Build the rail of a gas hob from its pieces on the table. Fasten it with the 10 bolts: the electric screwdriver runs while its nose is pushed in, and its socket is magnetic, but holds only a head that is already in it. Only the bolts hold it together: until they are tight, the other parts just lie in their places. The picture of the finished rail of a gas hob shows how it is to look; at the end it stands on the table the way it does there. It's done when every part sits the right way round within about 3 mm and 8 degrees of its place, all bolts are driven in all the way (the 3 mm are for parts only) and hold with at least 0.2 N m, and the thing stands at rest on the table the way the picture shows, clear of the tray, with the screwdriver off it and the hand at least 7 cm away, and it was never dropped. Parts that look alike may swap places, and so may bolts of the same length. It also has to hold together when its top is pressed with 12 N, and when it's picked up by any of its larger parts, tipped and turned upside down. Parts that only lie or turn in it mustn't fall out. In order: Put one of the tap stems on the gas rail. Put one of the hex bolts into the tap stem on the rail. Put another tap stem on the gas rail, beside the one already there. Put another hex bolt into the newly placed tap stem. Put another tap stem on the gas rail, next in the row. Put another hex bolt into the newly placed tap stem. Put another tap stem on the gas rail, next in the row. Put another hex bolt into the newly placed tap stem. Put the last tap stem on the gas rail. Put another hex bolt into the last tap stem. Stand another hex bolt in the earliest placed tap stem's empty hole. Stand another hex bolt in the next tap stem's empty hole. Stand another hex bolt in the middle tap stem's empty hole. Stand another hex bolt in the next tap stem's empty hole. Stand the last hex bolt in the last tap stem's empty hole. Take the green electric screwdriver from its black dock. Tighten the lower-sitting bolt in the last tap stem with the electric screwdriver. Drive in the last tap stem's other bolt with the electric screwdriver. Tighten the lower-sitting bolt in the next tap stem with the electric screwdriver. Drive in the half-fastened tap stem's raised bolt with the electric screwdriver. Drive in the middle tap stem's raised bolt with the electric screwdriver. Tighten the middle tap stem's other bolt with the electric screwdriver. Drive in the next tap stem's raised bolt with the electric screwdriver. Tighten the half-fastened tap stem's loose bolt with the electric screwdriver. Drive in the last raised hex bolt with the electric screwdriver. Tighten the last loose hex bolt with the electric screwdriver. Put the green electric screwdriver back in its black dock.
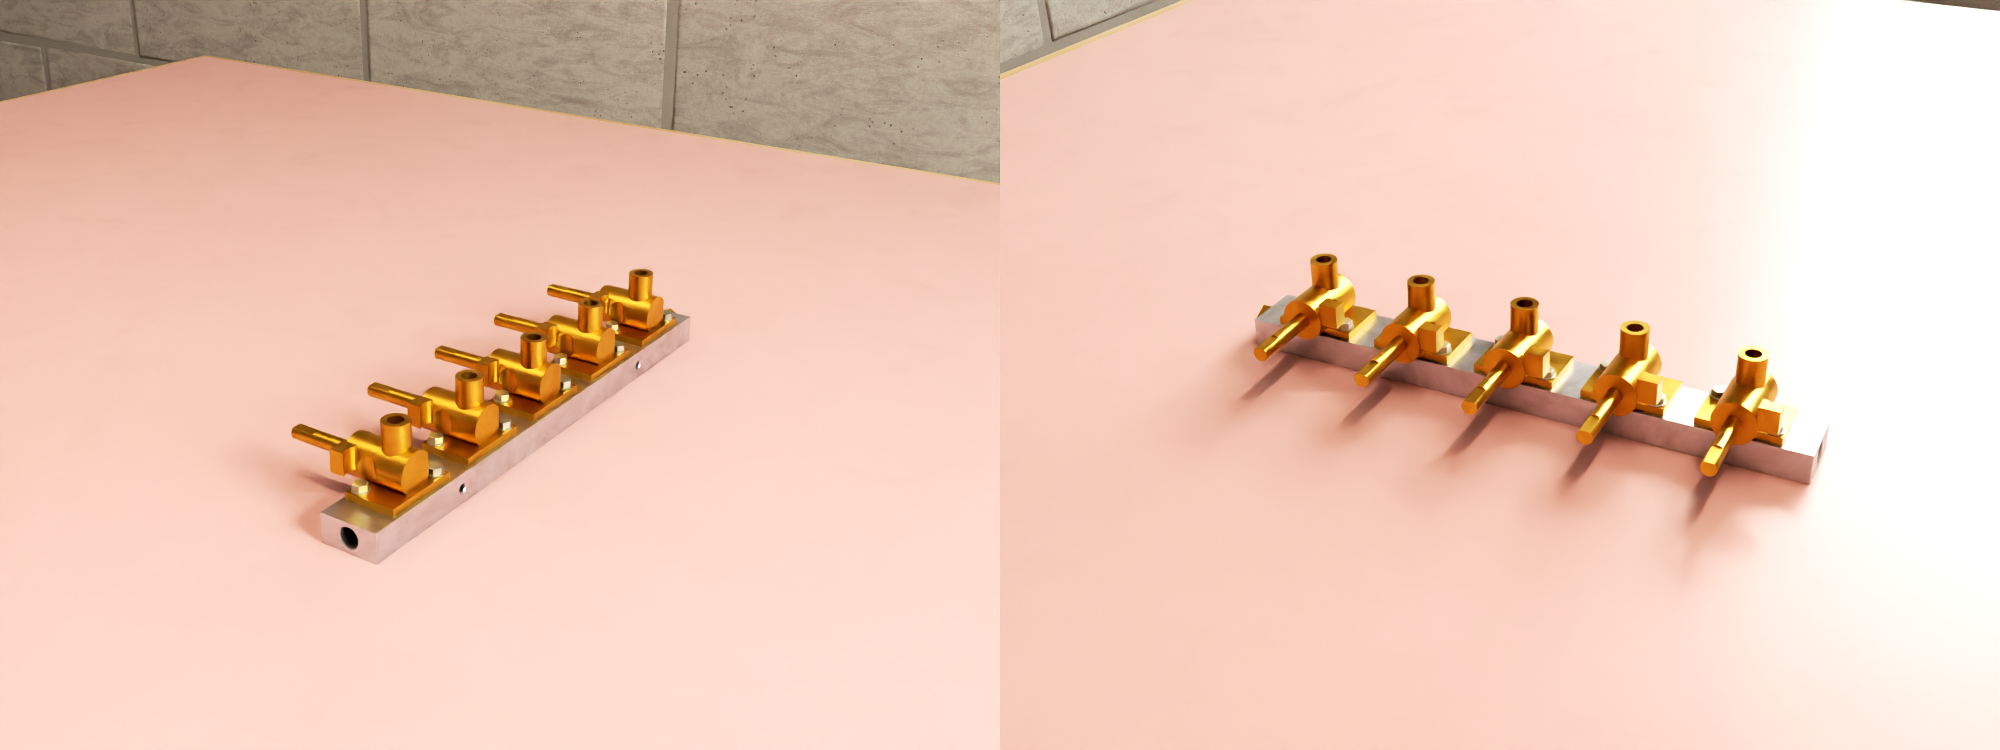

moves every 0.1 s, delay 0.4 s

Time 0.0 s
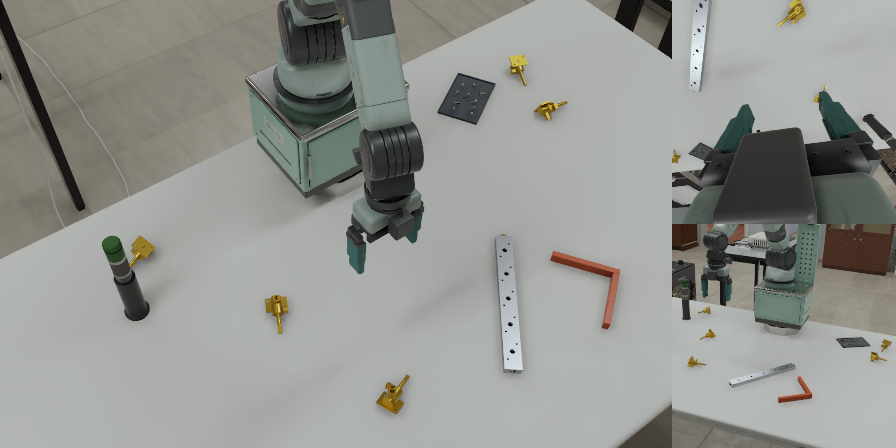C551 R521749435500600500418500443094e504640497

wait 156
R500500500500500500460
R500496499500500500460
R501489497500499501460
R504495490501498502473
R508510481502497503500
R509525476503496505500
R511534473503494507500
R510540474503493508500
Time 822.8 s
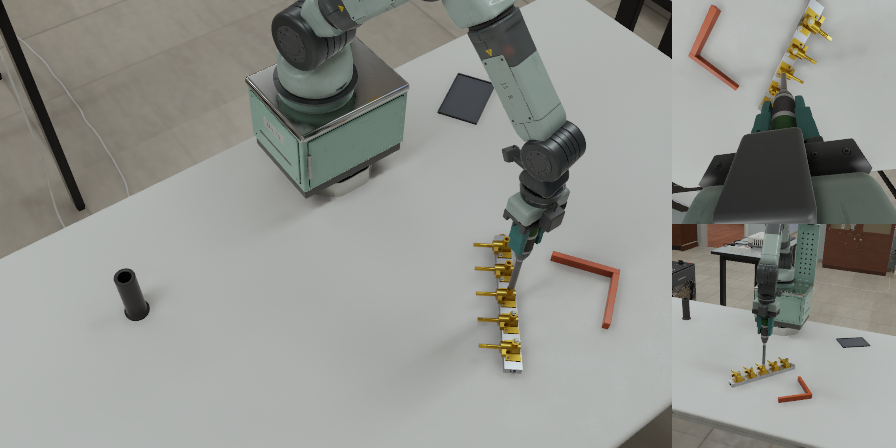C551 R584768453500600500418500443032e540655496

hold
hold
hold
hold
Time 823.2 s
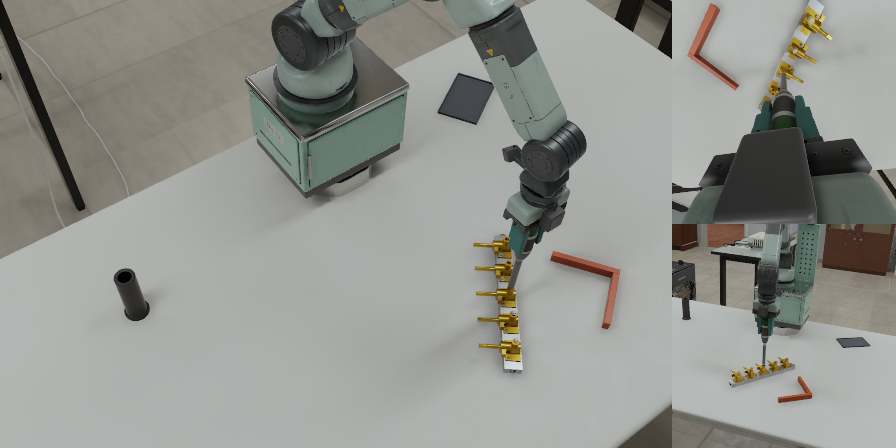C551 R584768453500600500418500443032e540655496

R500502500
R500498500
R500497500
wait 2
R500501500
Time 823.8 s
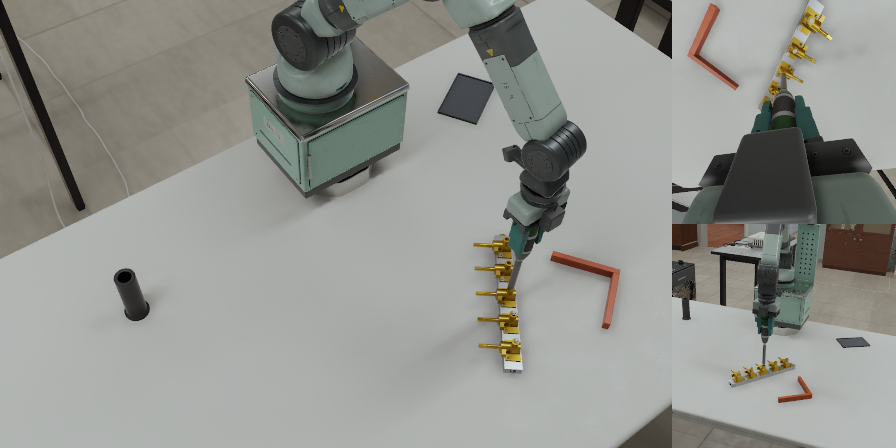C551 R584768453500600500418500443032e540655496

R499503500
R499505500
R499505501
hold
hold
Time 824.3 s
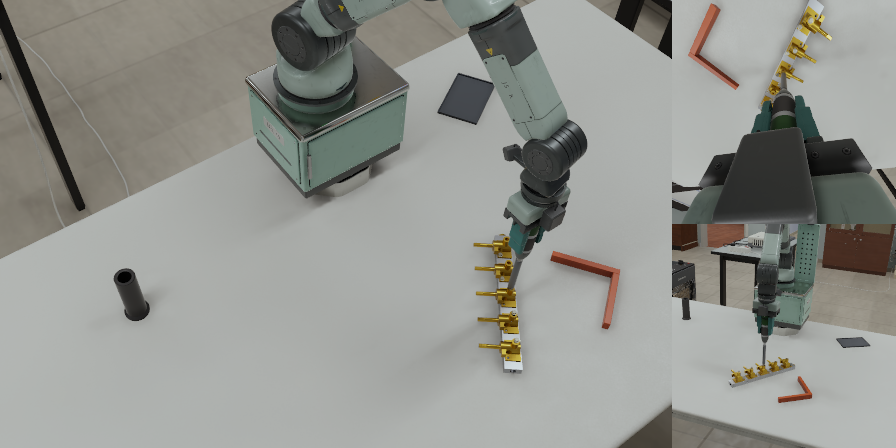C551 R584768453500600500418500443032e540655496

hold
hold
hold
hold
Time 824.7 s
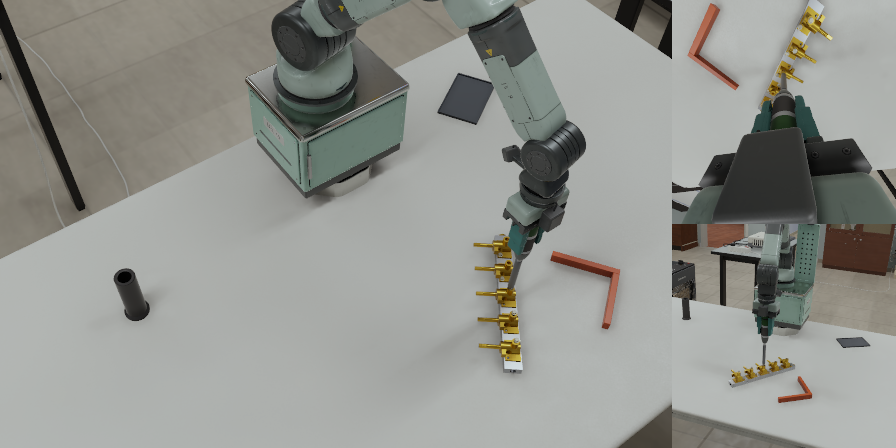C551 R583768453500600500418500443032e540655496

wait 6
R500502500
R500499500
R500497500
hold
hold
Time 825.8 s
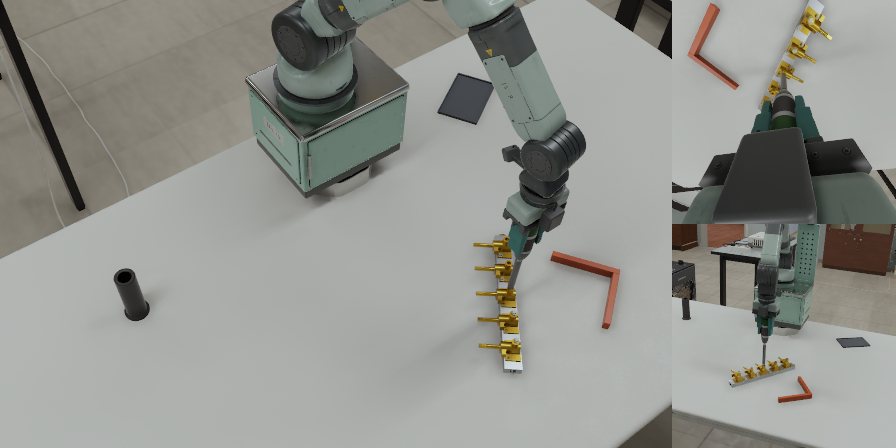C551 R583768453500600500418500443032e540655496

R500501500
R500503500
R500505500
R500505500
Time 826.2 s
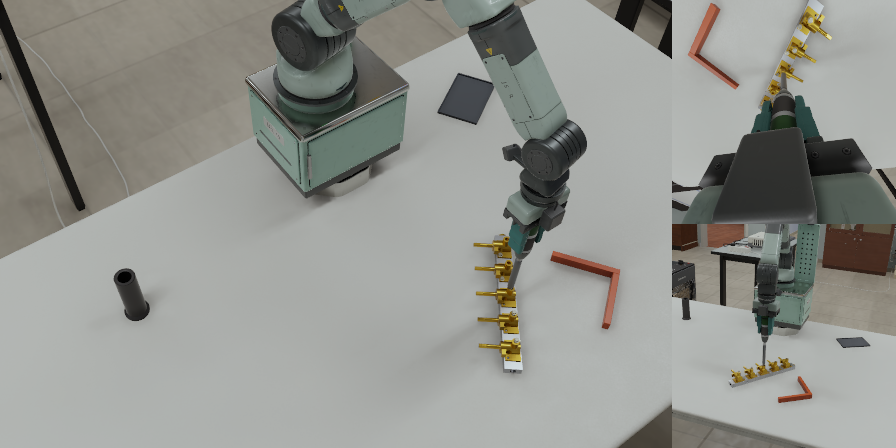C551 R583768453500600500418500443032e539655496

R500504501
hold
hold
hold
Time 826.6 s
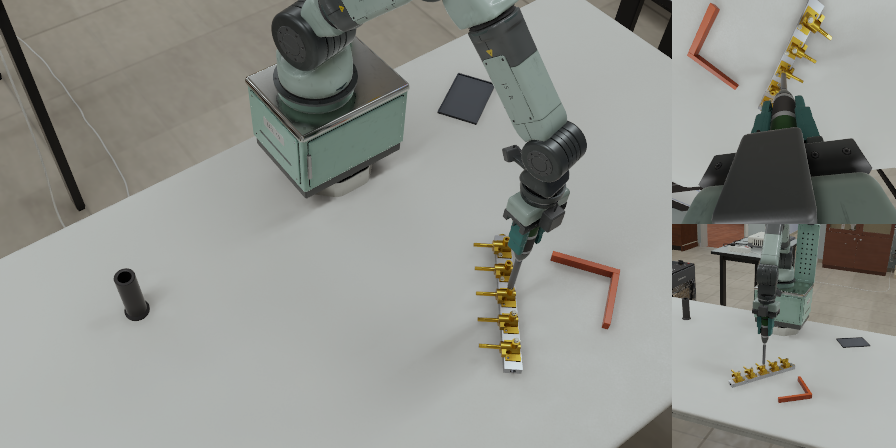C551 R583768453500600500418500443032e540655496

hold
hold
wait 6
R500502500
R500498500
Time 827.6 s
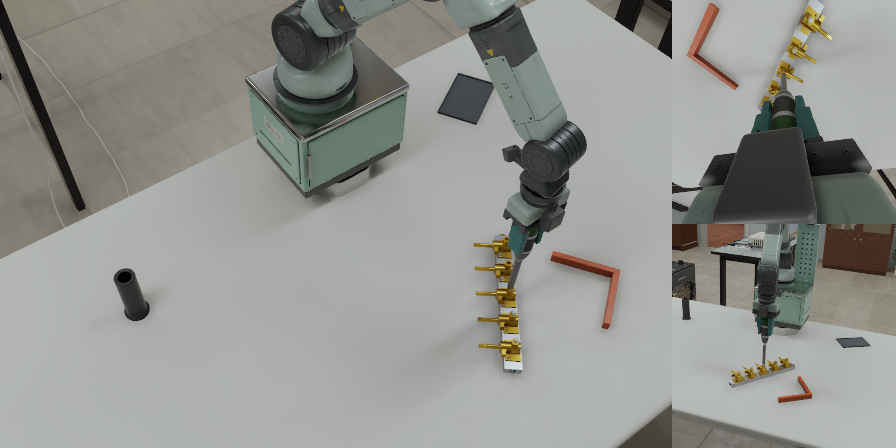C551 R583768453500600500418500443032e540655496

R500496500
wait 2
R500501500
R500503500
R500505500
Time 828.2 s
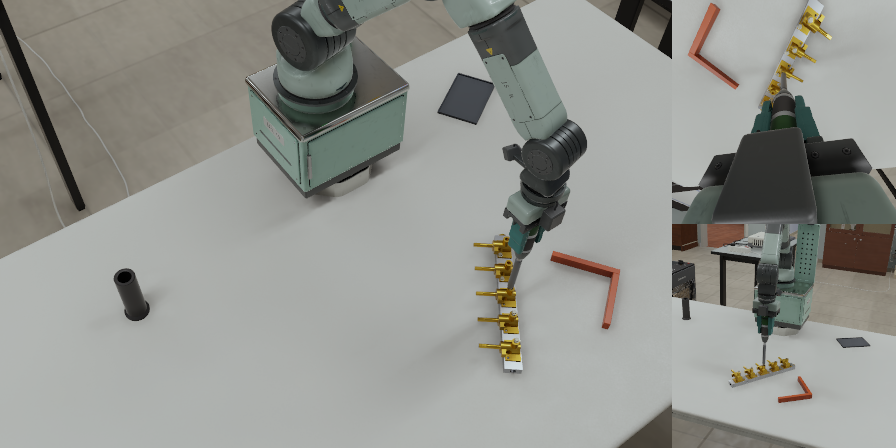C551 R583768453500600500418500443032e539655496

R500505501
R499504501
hold
hold
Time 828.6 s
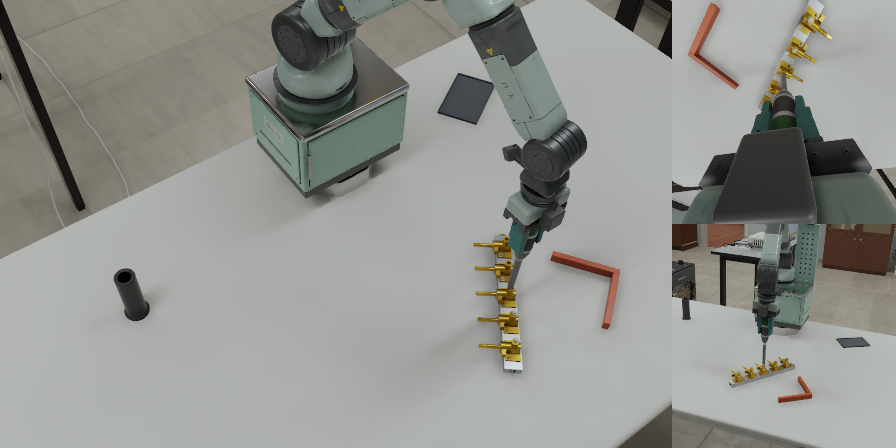C551 R583768453500600500418500443032e540655496

R500503500
hold
hold
hold
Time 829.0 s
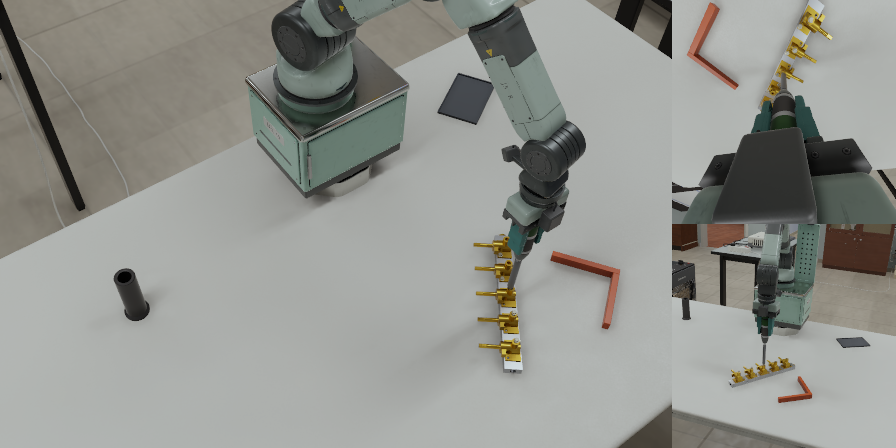C551 R583768453500600500418500443032e540655496

hold
hold
hold
hold
hold
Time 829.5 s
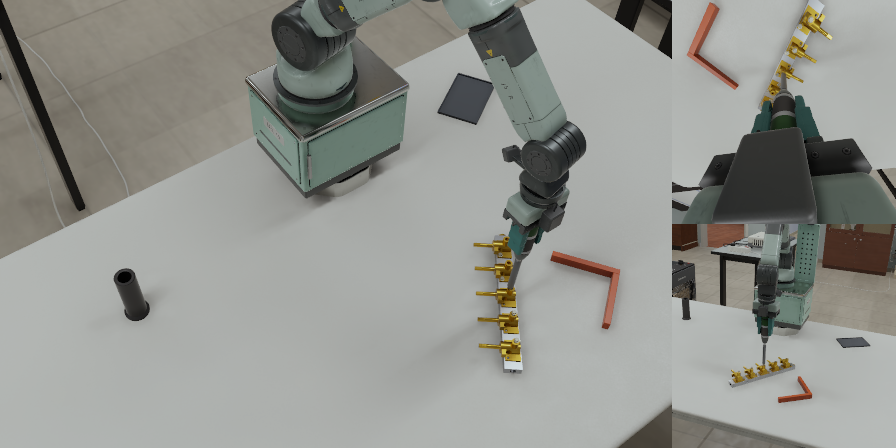C551 R583768453500600500418500443032e540655496

R500501500
R500495500
R500491500
R501490500
R502491498
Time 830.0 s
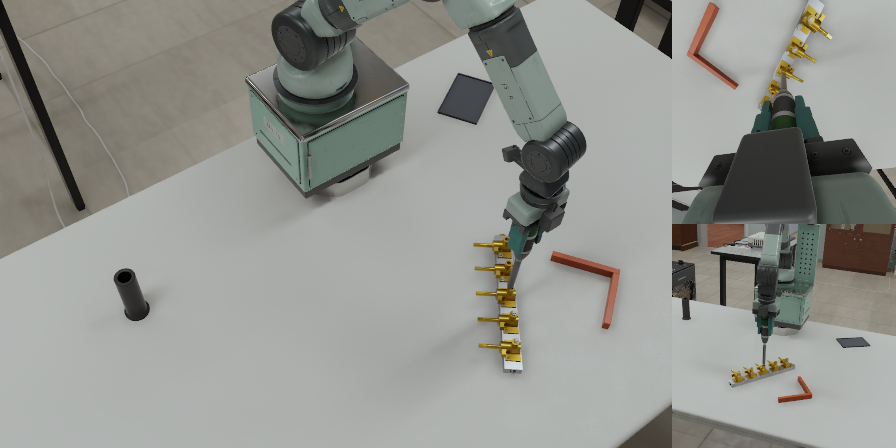C551 R583768453500600500418500443032e540655496

R504492495
R505494494
R503496496
hold
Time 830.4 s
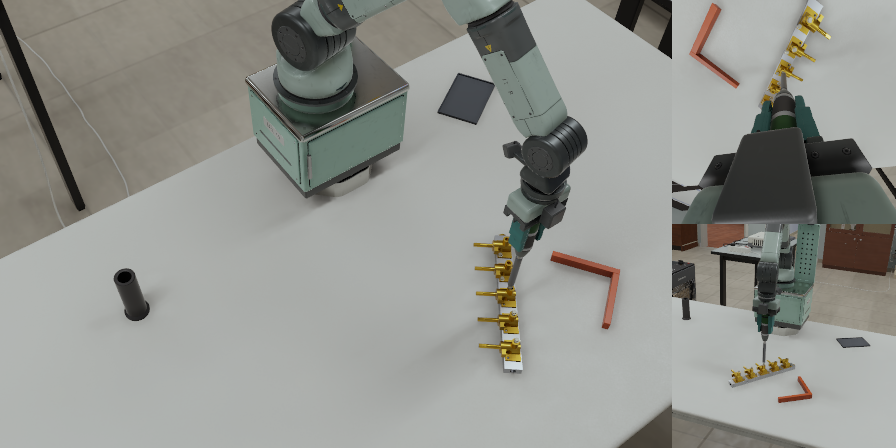C551 R583766453500600500418500443032e539654497

hold
hold
hold
hold
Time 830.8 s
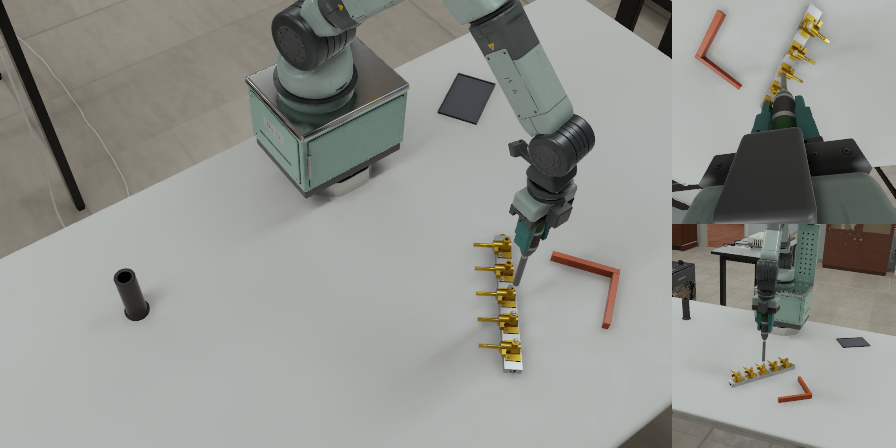C551 R585763452500600500418500443032e539654496

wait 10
R499501501
R496504504
R495507506
R496506505
R499505502
R500504501
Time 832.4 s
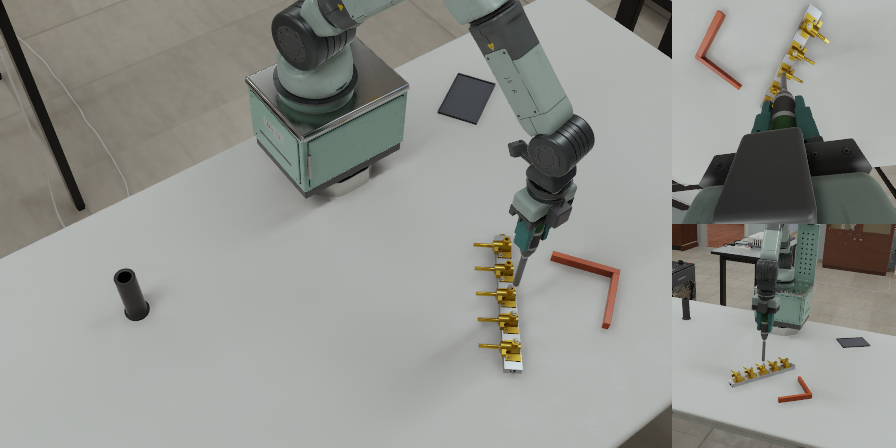C551 R585764452500600500418500443032e539654496

R500503500
R500502500
hold
R501500500
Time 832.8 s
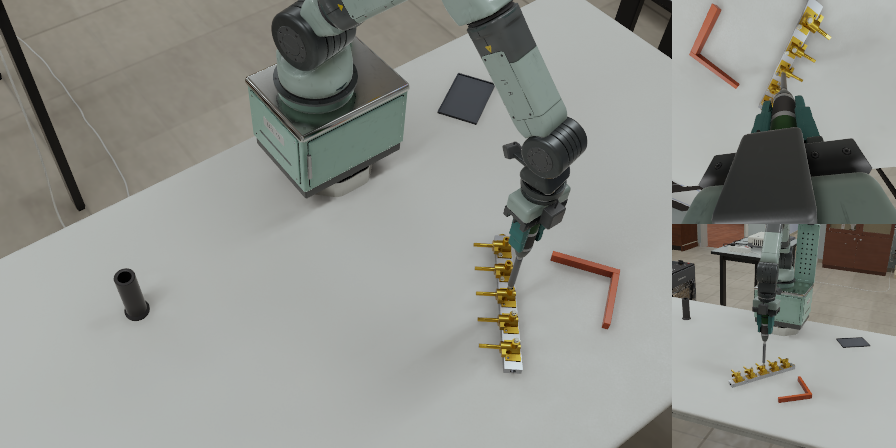C551 R583767453500600500418500443032e539654496

R502500500
hold
R502500501
hold
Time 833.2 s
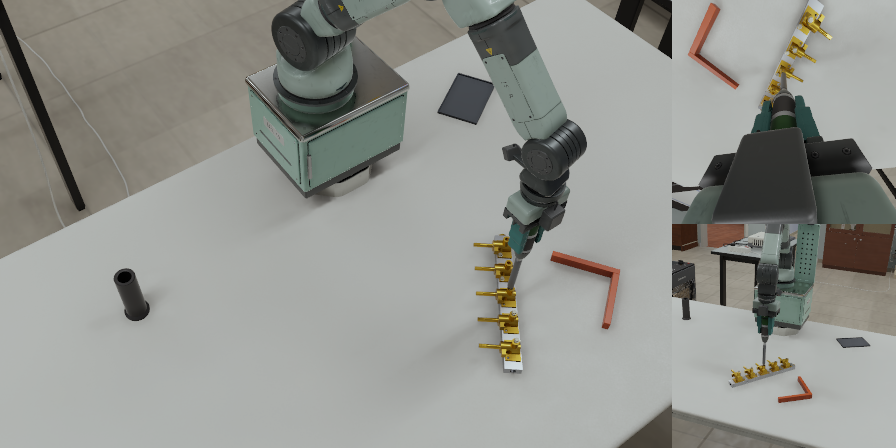C551 R583768453500600500418500443032e539655496

hold
hold
R500499500
R500498500
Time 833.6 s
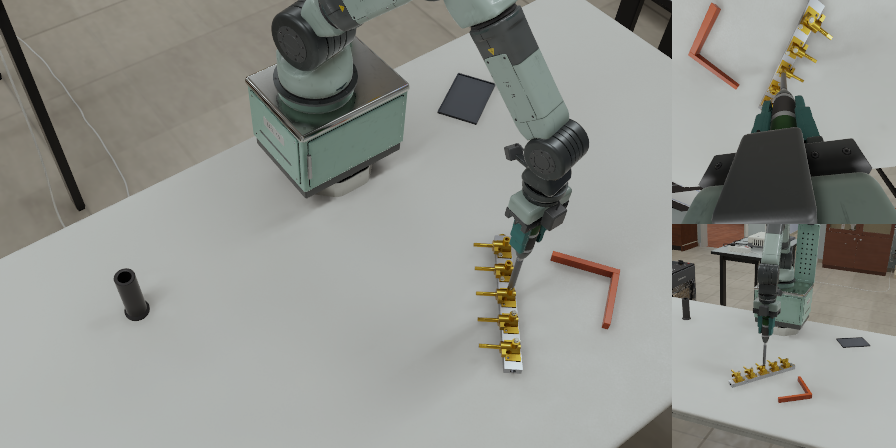C551 R584768454499600500418500443032e540655496

R500497499
hold
R499499500
hold
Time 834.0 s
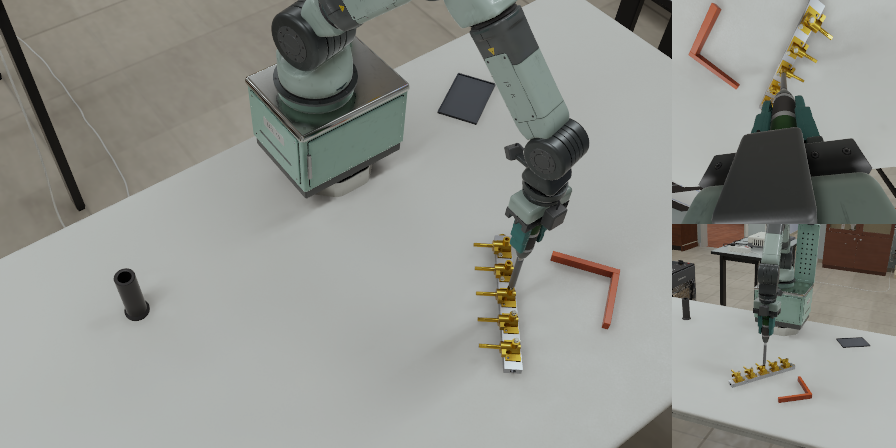C551 R584768454500600500418500443032e540655496

R500501500
R500503500
R500504500
R500505501
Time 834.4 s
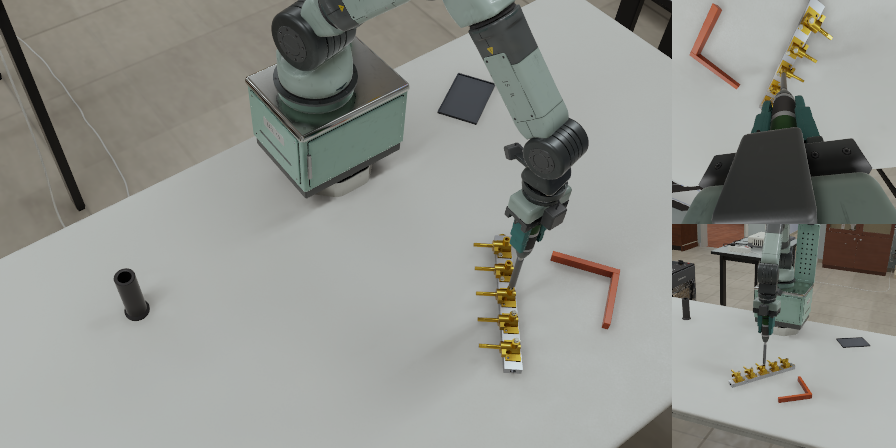C551 R584767454500600500418500443032e540655496

R500505501
hold
hold
hold
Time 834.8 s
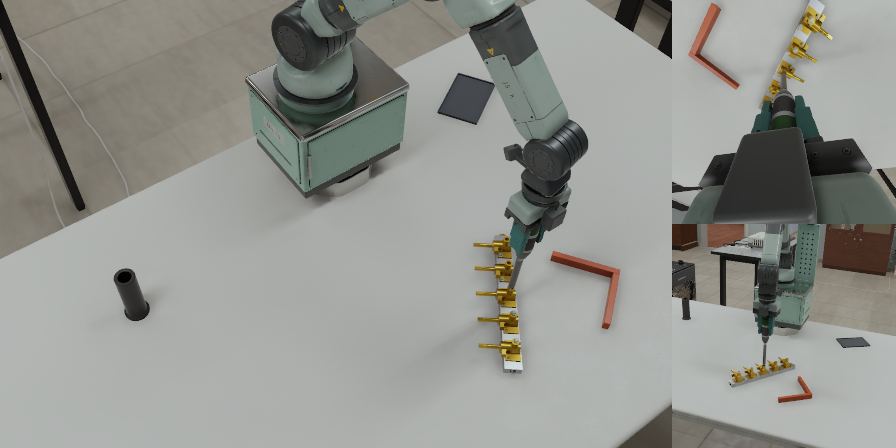C551 R584768454500600500418500443032e540655496

hold
hold
hold
hold
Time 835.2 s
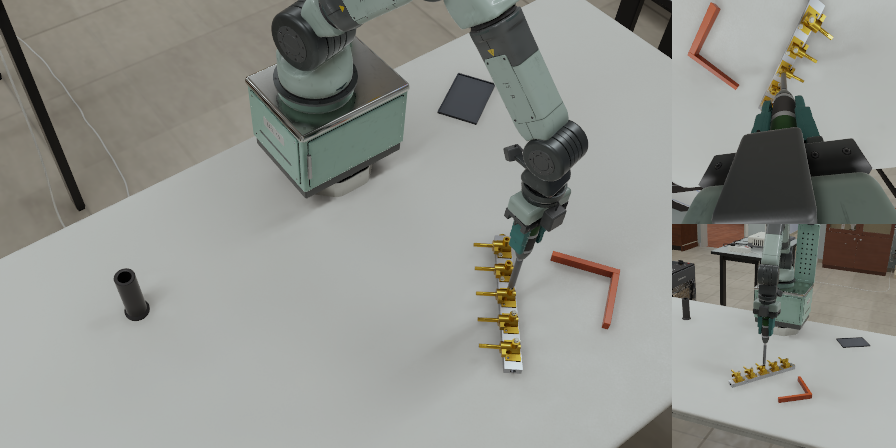C551 R584768454500600500418500443032e540655496

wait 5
R500502500
R499499500
R499497500
hold
hold
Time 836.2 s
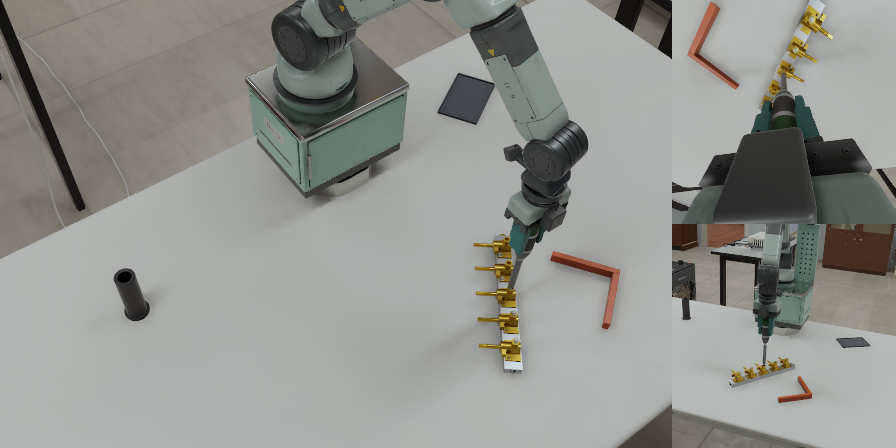C551 R584768454499600500418500443032e540655496

R500501500
R500503500
R500505500
R500506500
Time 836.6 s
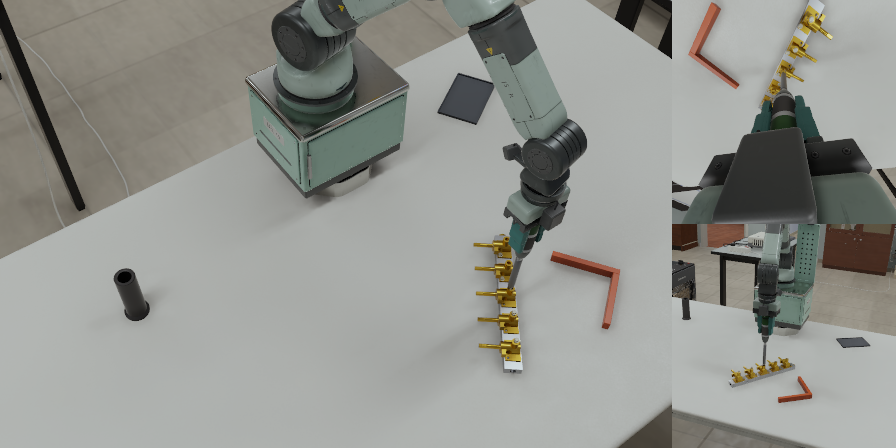C551 R584768454500600500418500443032e539655496

hold
hold
hold
hold
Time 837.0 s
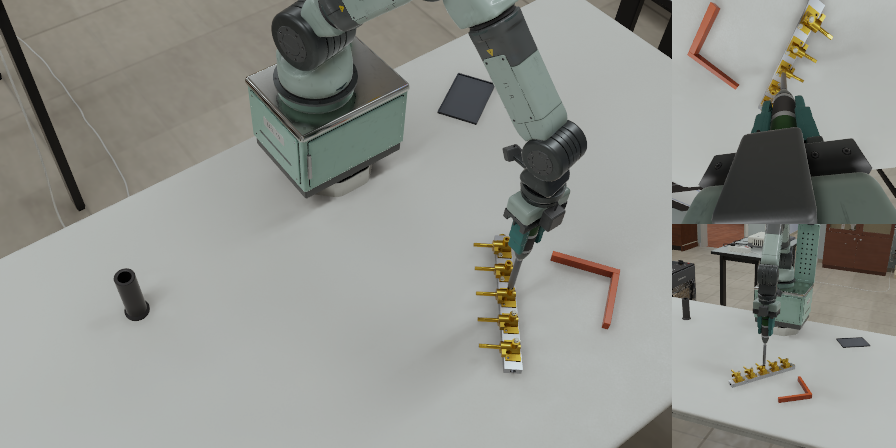C551 R584768454500600500418500443032e540655496

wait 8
R500501500
R500498500
R500497500
R500498500
R500499500
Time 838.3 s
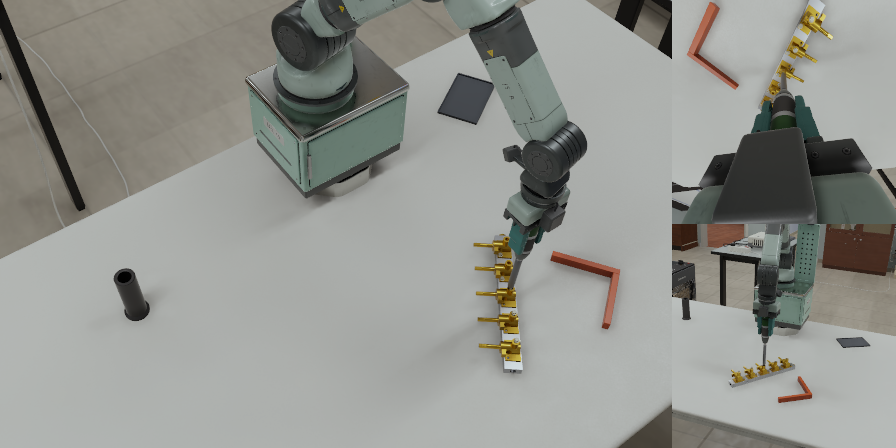C551 R584769454500600500418500443032e540655496

R500501500
R500503500
R500505500
R500505501
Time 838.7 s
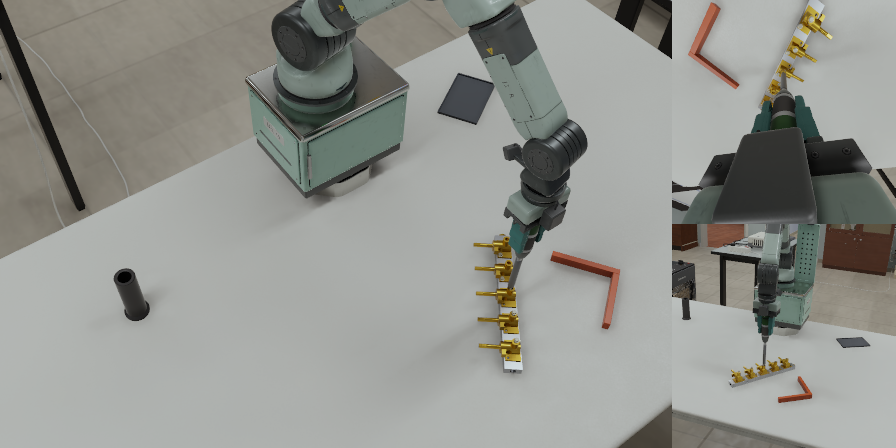C551 R584768454500600500418500443032e540655496

hold
hold
hold
hold
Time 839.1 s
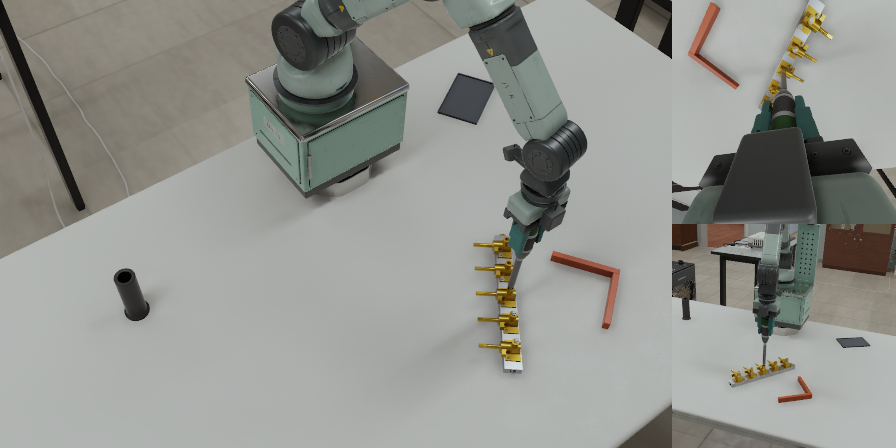C551 R584768454500600500418500443032e540655496

hold
hold
hold
hold
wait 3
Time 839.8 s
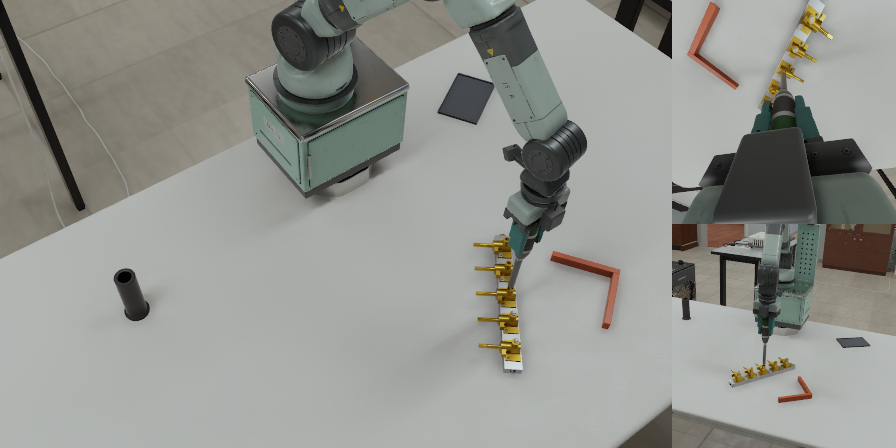C551 R584768454500600500418500443032e540655496

hold
R500502500
R500499500
R500497500
R500498500
R500499500
R500501500
R500503500
R500505500
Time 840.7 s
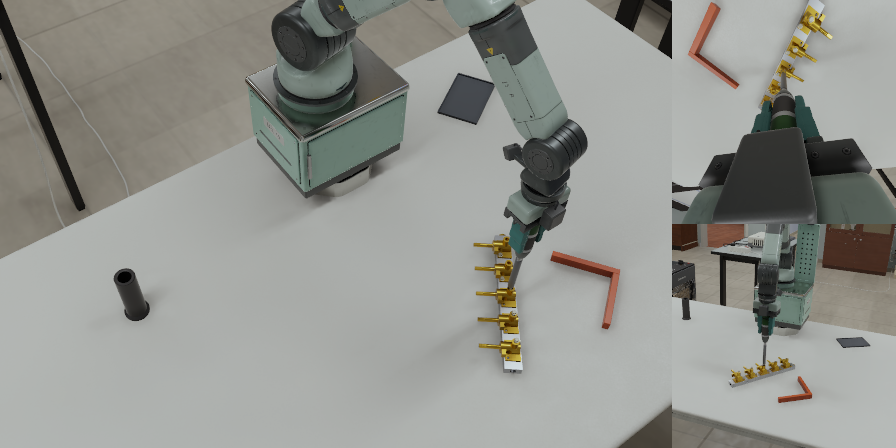C551 R584768454500600500418500443032e540655496

R500506500
hold
hold
hold
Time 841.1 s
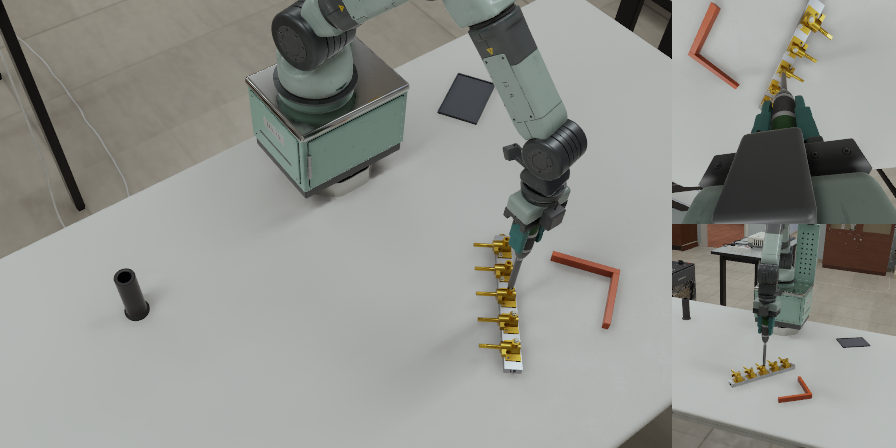C551 R584768454500600500418500443032e540655496

hold
hold
hold
hold
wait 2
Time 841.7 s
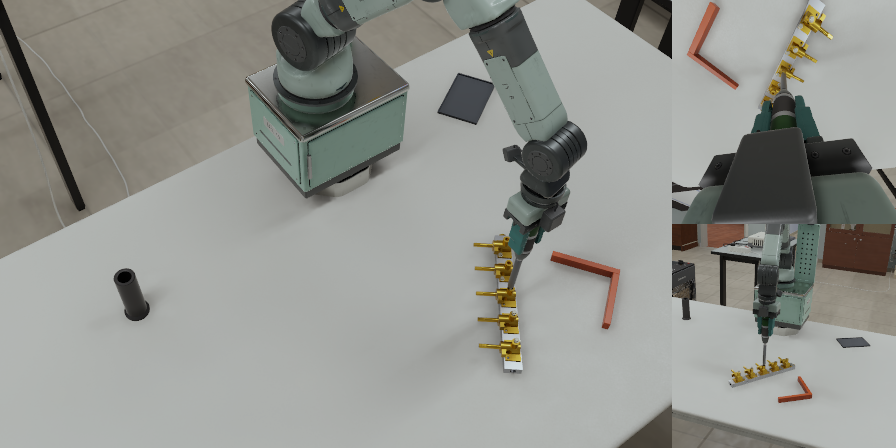C551 R584769454500600500418500443032e540655496

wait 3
R500500500
R500494500
R500491500
R500491500
R501491499
R504492495
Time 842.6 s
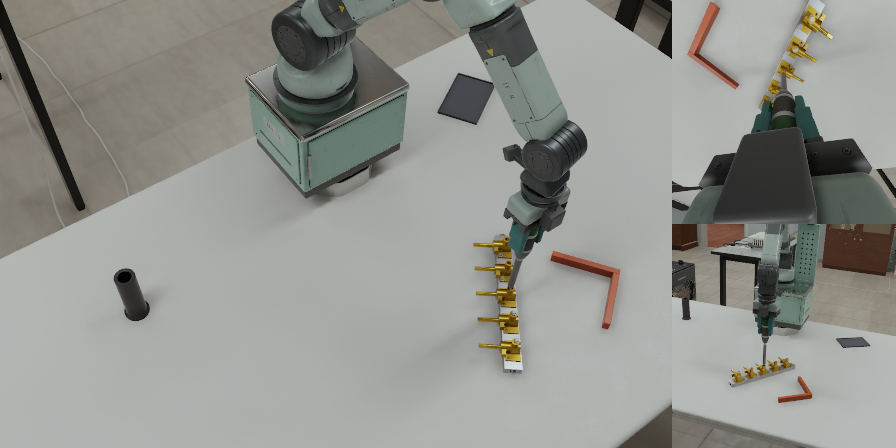C551 R584768454500600500418500443032e540655496

R505494493
R503497495
hold
hold
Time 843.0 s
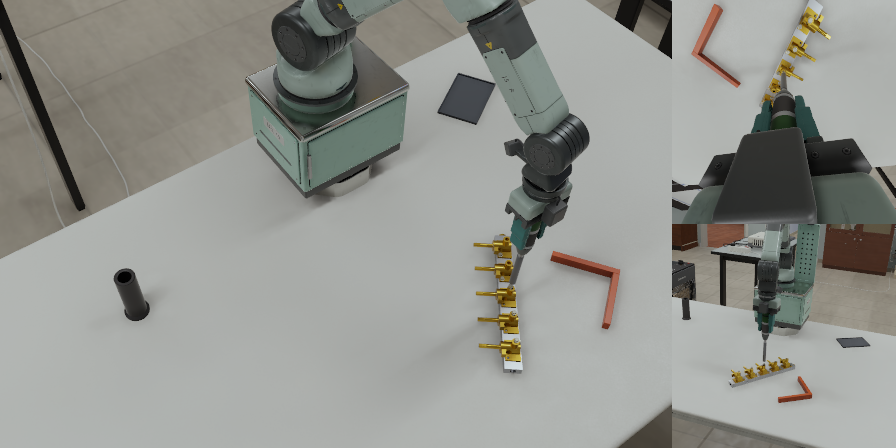C551 R584764453500600500418500443032e539654497

hold
hold
hold
hold
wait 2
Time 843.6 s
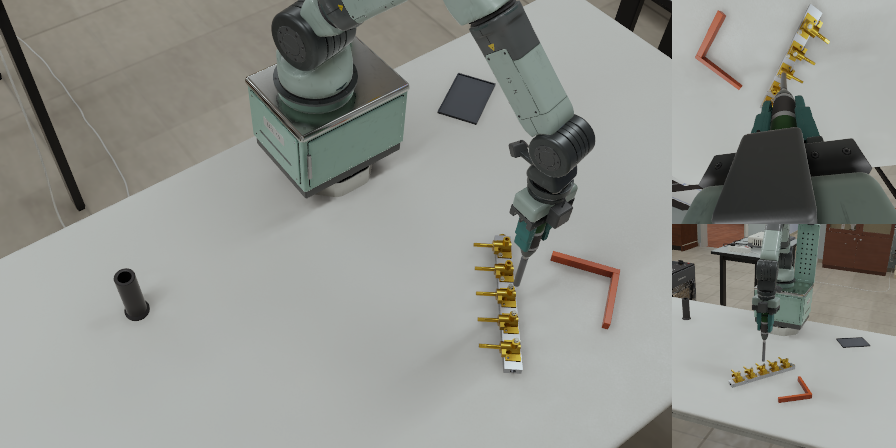C551 R585764452500600500418500443032e539654496

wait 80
R500500501
R497503504
R494506507
R495506505
R498505502
R499504500
R500504500
R500504500
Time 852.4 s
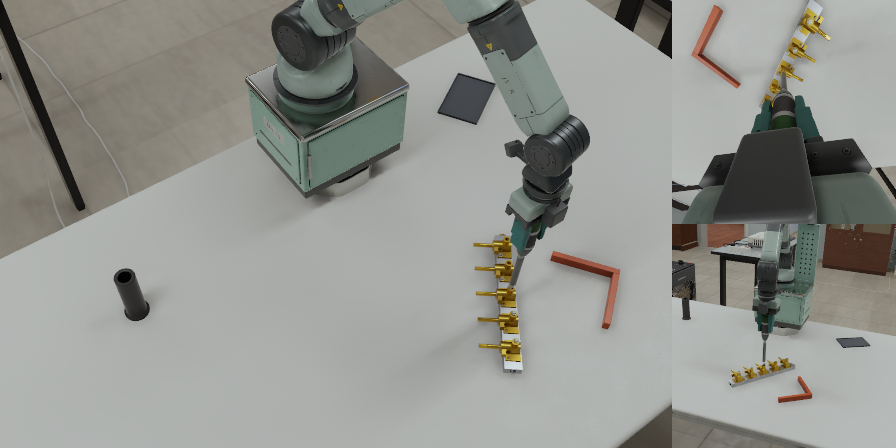C551 R584765453500600500418500443032e539654497

R500503500
R500504500
R500506500
hold
